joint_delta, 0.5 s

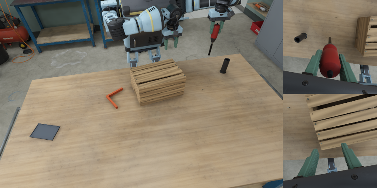R joints 125 1 -80 93 101 -99 88, 392 78 306, 0 0 -100, 11 -99 0, 52. L joints 140 61 -87 107 110 -110 41, 430 329 388, 0 0 -100, -16 -99 0, 37. Torso joints 425. Base. Camera 1321 -274 931, -68 11 -73, 21 98 -4

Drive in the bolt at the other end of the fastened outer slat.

R500502500502500500500500 L501498501500501499502490 B508569474
